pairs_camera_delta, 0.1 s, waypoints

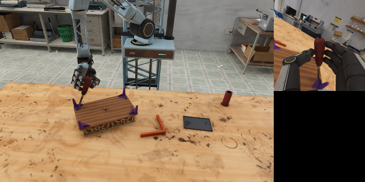R -259 -36 936, 26 56 -79, -88 -20 -43, 29, tips 0 -27 175, 30 25 177, 0 26 177, -30 24 178. Camera 702, 2 -83 -56

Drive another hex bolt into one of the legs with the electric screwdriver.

position x=-1 y=+0 z=-1 rotation rx=+0.3 ry=+0.0 rz=-0.1 grip=-14 thumb thumb_x=+0 thumb_y=+18 thumb_z=-7 index index_x=+0 index_y=-12 index_z=-3 middle middle_x=+0 middle_y=-12 middle_z=-4 ring ring_x=+0 ring_y=-9 ring_z=-3
